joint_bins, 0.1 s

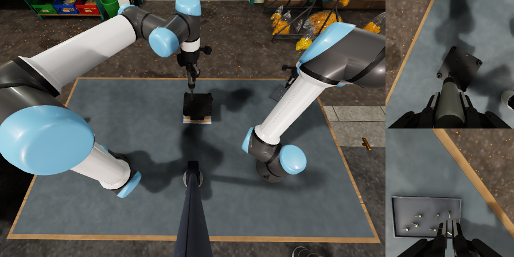R joints -35 24 107 132 90 94, 605 -632 50, 0 0 -100, 78 -63 0, 8. L joints 34 5 90 96 90 -28, 430 12 310, 1 -2 -100, -88 -47 0, 36. Camera -99 1 842, 43 0 -90, 1 -100 0

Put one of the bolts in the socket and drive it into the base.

128 128 128 128 128 128 27 128 128 128 128 128 128 79
